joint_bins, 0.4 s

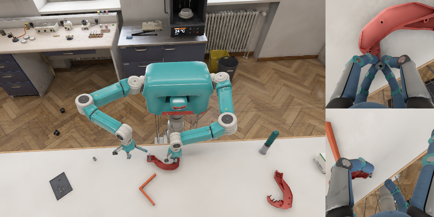R joints 73 76 -73 120 -89 81 60, 395 -302 907, 0 0 -100, -100 0 0, 31, tips 0 -22 111, 96 0 108, 0 22 111, -96 0 108. L joints 89 16 -89 86 -89 73 4, 394 -35 829, -4 -3 -100, 13 -99 2, 12, tips 0 14 123, 13 0 122, 0 -12 123, -13 0 123. Torso joints 411. Base. Camera 962 -74 1930, -67 -2 -74, 1 100 -4

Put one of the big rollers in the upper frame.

128 128 128 128 128 128 128 62 128 128 128 128 128 128 128 128 128 128 128 128 120 124 124 121 125 122 123 0 128 128 128 128 128 128 128 128 128 128 128 128 128 128 128 128
